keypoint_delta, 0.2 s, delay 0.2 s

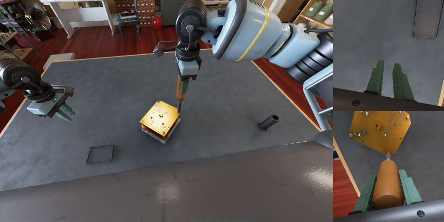R 60 317 338, 0 100 0, -12 0 99, 37. L -404 416 269, 0 100 0, -12 0 -99, 17. Camera 589, 0 82 57, 100 0 0

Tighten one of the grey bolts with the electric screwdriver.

R500513500498500510501500490 L500500500
